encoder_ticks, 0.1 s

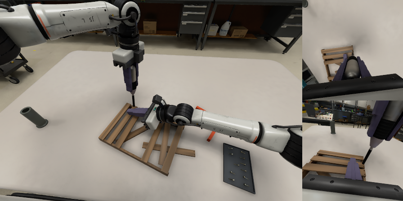R joints 58 24 -87 95 -123 19 4, 478 143 46, 29 84 -45, 95 -32 1, 0. L joints 102 22 -99 73 -78 93 121, 532 132 162, -5 5 -100, 94 -33 -6, 35. Torso joints 299. Base. Head 6 48. Camera 146 8 507, 67 7 -74, 11 -99 0
2713,2325,1053,3133,645,2268,2092,0,3207,2298,920,2881,1165,3103,3427,35,299,0,0,2048,2120,2594

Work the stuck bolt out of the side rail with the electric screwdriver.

2716,2316,1034,3113,657,2289,2088,0,3204,2284,919,2852,1166,3108,3413,0,298,0,0,2048,2121,2594
